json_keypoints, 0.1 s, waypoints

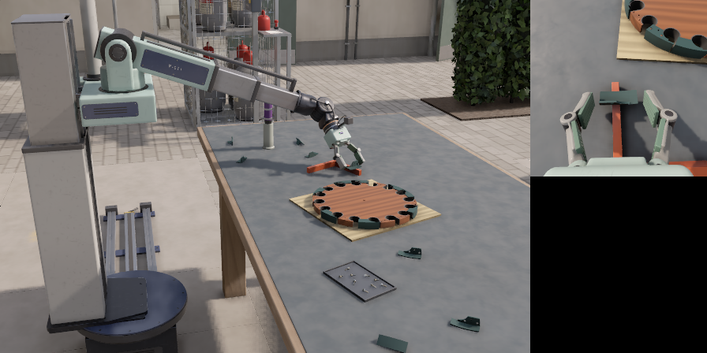R 794 -195 34, 29 -68 -68, -92 -40 1, 72. Base. Camera 108 -1971 728, 20 91 -37, 98 -21 -1
{"arm": {"points": [759.7, -113.8, 115.3, 836.3, -177.0, 33.8, 751.7, -213.5, 34.7]}, "base": [0.0, 0.0, 0.000]}

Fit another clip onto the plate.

{"arm": {"points": [758.4, -109.8, 110.9, 836.5, -176.2, 33.3, 751.8, -212.6, 34.1]}, "base": [0.0, -0.2, 0.000]}
